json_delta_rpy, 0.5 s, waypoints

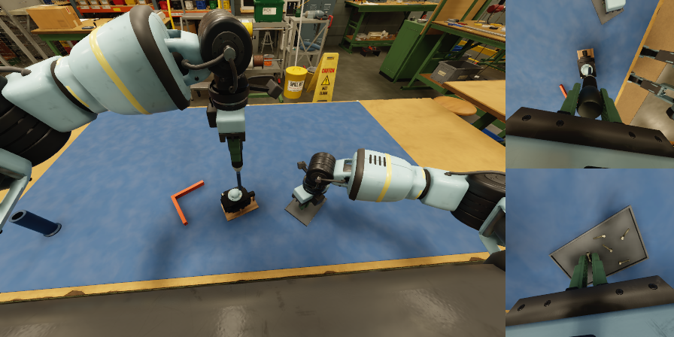R 460 -216 775, 0 0 -100, 42 -91 0, 10. L 469 14 1063, 0 0 -100, -100 0 0, 35. Base. Head -4 50. Camera 176 -5 1341, 64 -5 -77, -7 -100 0

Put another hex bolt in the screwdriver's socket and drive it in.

{"right": {"position": {"x": -0.5, "y": 0.1, "z": -1.0}, "rotation": {"roll": 0.0, "pitch": 0.0, "yaw": -0.5}, "grip": 0.00}, "left": {"position": {"x": -0.1, "y": 0.0, "z": 0.8}, "grip": 0.00}, "base": {"forward": 0.0, "left": 0.1, "turn_left": 0.0}}
